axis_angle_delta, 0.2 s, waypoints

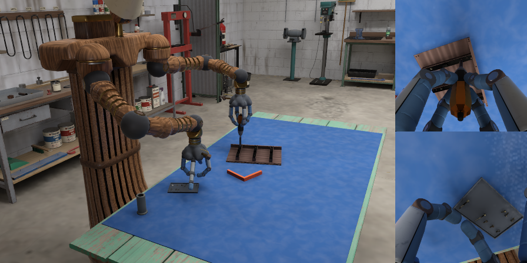R 490 -46 50, 0 0 -100, -94 -35 0, 6, tips 0 -13 163, 146 0 158, 0 13 163, -144 0 159. L 508 457 184, 2 -2 -100, -70 71 -2, 24, tips 0 21 179, 22 0 178, 0 -23 179, -22 0 178. Base. Camera 1338 -1448 866, -48 81 -33, 87 50 -3

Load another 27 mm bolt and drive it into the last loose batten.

right position: 0.0 0.0 0.0; gripper: 0.6; thumb: 0.0 0.1 0.0; index: -0.1 0.0 0.0; middle: 0.0 0.0 0.0; ring: -0.2 0.0 -0.2
left position: 0.0 0.0 -0.1; rotation: -0.75 -0.48 -0.45 0.1; gripper: 1.0; thumb: 0.3 -2.6 -1.6; index: -3.1 0.1 -2.0; middle: 0.0 3.8 -2.6; ring: 3.0 0.1 -1.9
base: 0.0 0.0 0.0
